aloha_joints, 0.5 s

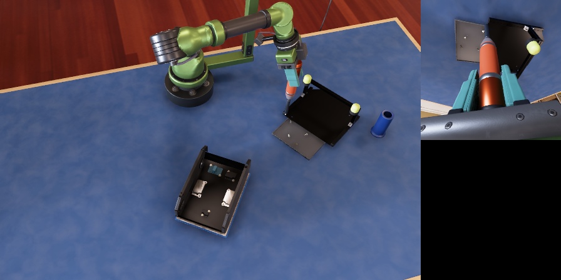R joints 27 52 113 126 -88 85 29, 211 282 198, 21 29 -94, -81 58 -1, 35. Camera 962 -178 1086, -55 15 -82, 26 97 0
[0.471, 0.911, 1.980, 2.196, -1.537, 1.476, 0.510, 0.37]

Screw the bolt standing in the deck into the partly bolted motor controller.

[0.557, 0.924, 2.058, 2.242, -1.510, 1.503, 0.484, 0.00]
